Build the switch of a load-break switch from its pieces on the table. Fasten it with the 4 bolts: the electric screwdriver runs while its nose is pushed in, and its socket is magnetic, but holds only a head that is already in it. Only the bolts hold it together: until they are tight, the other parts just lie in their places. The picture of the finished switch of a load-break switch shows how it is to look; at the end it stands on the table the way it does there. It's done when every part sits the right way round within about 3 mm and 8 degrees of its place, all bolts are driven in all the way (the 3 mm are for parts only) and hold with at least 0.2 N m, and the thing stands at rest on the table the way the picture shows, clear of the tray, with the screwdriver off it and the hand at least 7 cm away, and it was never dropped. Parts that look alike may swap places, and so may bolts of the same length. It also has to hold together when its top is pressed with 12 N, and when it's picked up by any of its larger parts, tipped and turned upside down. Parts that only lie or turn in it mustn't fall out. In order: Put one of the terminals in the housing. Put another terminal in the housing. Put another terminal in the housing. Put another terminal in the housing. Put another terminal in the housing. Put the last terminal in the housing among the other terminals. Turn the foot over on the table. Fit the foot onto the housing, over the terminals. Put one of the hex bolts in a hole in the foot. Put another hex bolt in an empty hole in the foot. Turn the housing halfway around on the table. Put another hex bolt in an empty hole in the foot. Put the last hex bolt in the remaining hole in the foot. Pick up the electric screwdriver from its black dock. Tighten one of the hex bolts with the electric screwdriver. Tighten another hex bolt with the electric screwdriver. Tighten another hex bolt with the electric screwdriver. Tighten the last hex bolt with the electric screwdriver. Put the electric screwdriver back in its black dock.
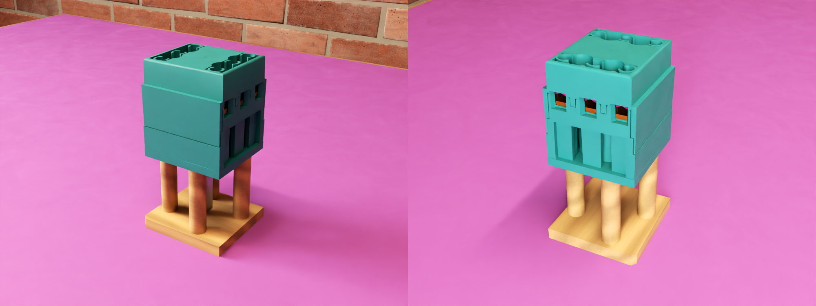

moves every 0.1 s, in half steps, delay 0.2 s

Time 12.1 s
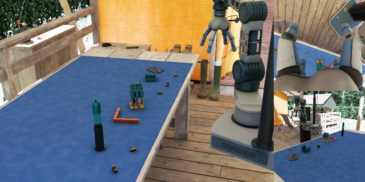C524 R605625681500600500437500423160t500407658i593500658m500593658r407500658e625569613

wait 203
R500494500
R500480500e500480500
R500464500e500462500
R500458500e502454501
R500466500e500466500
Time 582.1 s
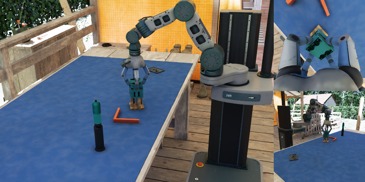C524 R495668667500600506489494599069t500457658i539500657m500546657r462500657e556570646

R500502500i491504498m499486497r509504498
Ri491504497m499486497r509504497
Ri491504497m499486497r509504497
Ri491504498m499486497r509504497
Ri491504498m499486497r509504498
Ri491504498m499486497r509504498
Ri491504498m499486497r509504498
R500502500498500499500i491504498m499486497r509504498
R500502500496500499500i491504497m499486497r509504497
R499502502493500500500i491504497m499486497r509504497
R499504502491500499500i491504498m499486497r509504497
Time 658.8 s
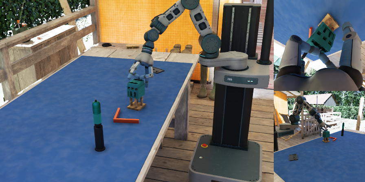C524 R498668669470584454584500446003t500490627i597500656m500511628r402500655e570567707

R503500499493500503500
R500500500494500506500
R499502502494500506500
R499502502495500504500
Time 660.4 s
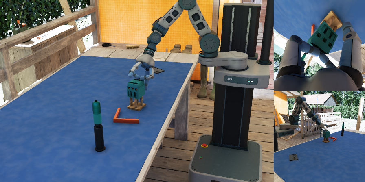C524 R498669670465576445584500446003t500490627i597500656m500511628r402500655e567568712

Rt500502499m500497498
Rt500500499m500501500
Rt500498500m500502500
Rt500495500m500505500
Rt500493501i508500496m500506500r492500496
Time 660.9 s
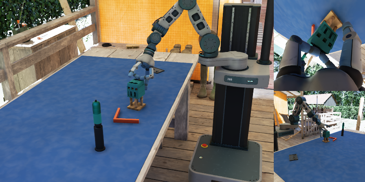C524 R498669670465576445584500446003t500490627i597500656m500512628r402500655e567568712

R501500498t500495500i515500491m500504500r483500490
Ri518500489r482500489
Ri514500490r483500488
Ri512500491r488500491
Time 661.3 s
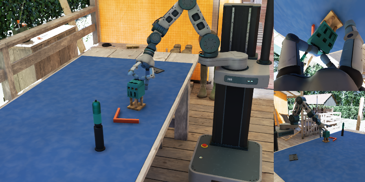C524 R498669670465576445584500446015t500483627i607500651m500517628r392500650e567568712

Ri509500493
Rr495500496
Ri504500497
hold
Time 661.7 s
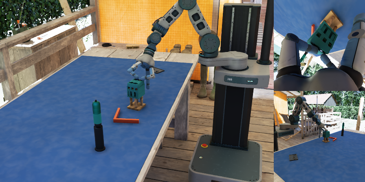C524 R498669670465576445584500446015t500483627i621500640m500517628r378500640e567568712

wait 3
R502494504503500499500
R504484505507500497500
R503480502523498487500
R501484496544496474500
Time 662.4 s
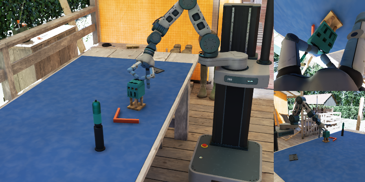C524 R498669670465576446584500446015t500483627i624500639m500517628r376500638e568568712

R496488488560494465500
R494490484566494460500
R495492482561496464500
R497494483548496472500
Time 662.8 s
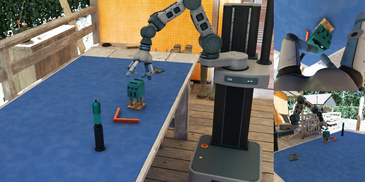C524 R499666670482594472586501449015t500483627i624500638m500517628r376500638e571567703

R501496488528498483500
R501498496513500492500
R501500498
hold
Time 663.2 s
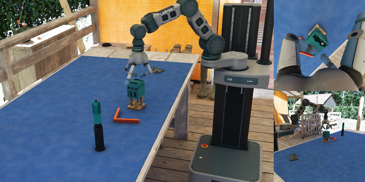C524 R499665668499600499587500451015t500483627i624500638m500517628r376500638e563573689

hold
hold
hold
hold
hold
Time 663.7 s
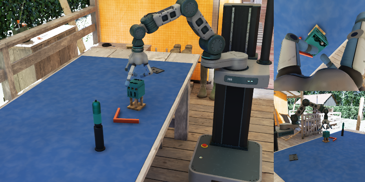C524 R499665668500600500587500451015t500483627i624500638m500517628r376500638e563573688

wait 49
Rt500502500m500498499
R501484503t500501499m500497498
R501462503t500504497i497500502m500494495r503500503
R505450521500520500500t500506495i494500505m500490492r506500506
R511450544500550500500i493500506m500492494r507500506
R515468568500576500500t500498503i503500497m500503504r498500498
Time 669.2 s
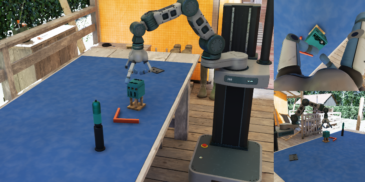C524 R499660669500600500586500450009t500485625i622500640m500513625r377500639e564572689

R517490582500590500500
R520502586501598498500
R521502587499600497500
R524498586499600497500r499500499
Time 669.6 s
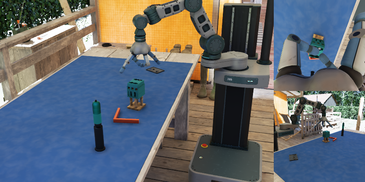C524 R502655683499600500547500412008t500485627i623500639m500513626r378500640e570568694

R523496591500600500500
R522498589500598500500
R521500587501598498500
R521500587501600498500
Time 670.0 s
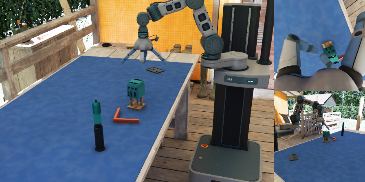C524 R507655701499600500476500403010t500485627i624500638m500514627r376500638e574565700

R522500589501600498500
R525498592500600500500
R525498592500598500500
R526498590500598500500
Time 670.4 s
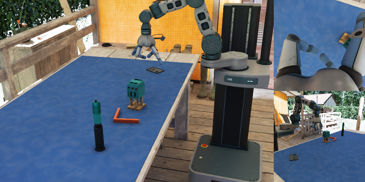C524 R511655720500600500418500443010t500485627i624500638m500514627r376500638e577564705

R524500589501600498500
R523500591501600498500
R519500593500600500500
R519500593500600500500
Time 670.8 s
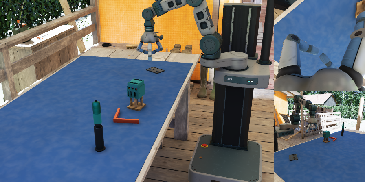C524 R516654738500600500401500511010t500485627i624500638m500514627r376500638e579564711

R522500589500598500500
R523502588500598500500
R523502591502600501500
R523504591500600500500
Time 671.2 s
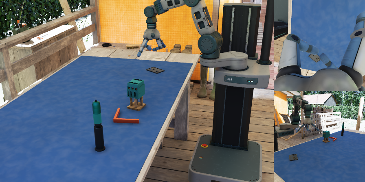C524 R521654757500600500432500574010t500485627i624500638m500514627r376500638e577565719

R523502588500600500500
R522500589500598500500
R525500592502598501500
R523500591502600501500
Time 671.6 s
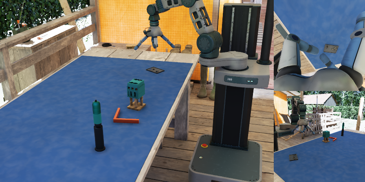C524 R525655776500600499498501600010t500485627i624500638m500514627r376500638e576568728

R523498588500600500500
R521502587500600500500
R524510586500598500500
R522534575502586501500
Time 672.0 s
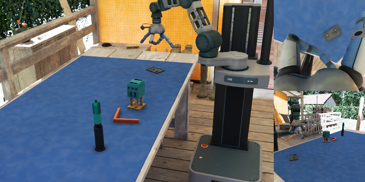C524 R530655795500600499565500576010t500485627i624500638m500514627r376500638e575571740

R519564561502570501500
R510590538503544499500
R505602518501520498500
R502600504
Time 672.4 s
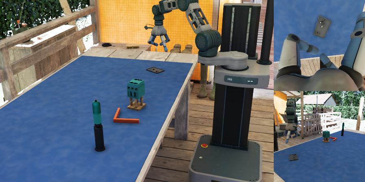C524 R534664809500600500596500528010t500485627i624500638m500514627r376500638e574577751

R500588500502500501500
R500570500
R500554500
R500532500
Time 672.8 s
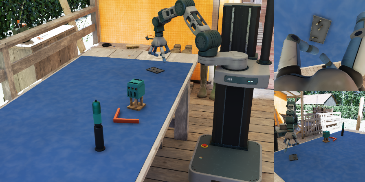C524 R534683811501600500597500523010t500485627i624500638m500514627r376500638e570585757

R500512500
R501502498
hold
hold
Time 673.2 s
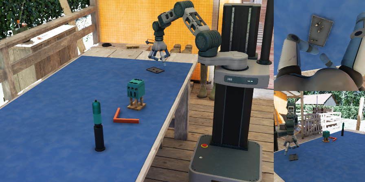C524 R535689811500600500597500524010t500485627i624500638m500514627r376500638e569588759

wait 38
R492506504500498500500
R481518511500494500500
R468532519500492500500
R460542524500490500500
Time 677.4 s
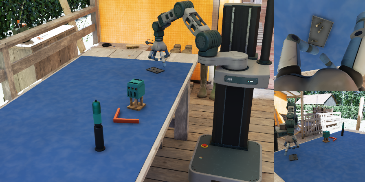C524 R534690811500600500597500525010t500485627i624500638m500514627r376500638e569588759

R462546520500490500500
R472546513502492501500
R486540507
R493534503
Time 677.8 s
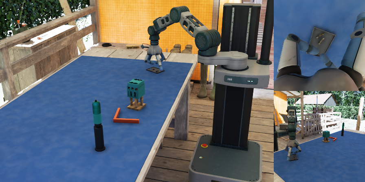C524 R526699816501600500595499531010t500485627i624500638m500514627r376500638e564597765

R499524502
R500512500499500502500
hold
hold
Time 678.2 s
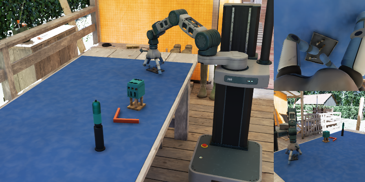C524 R525705816500600500595499532010t500485627i624500638m500514627r376500638e562602767

hold
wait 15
R500502500
R499506502
R499510502
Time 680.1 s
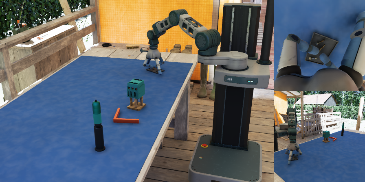C524 R525705816500600500595500532010t500485627i624500638m500514627r376500638e562602767

R499510502
R498510499
R498508499
R500508500
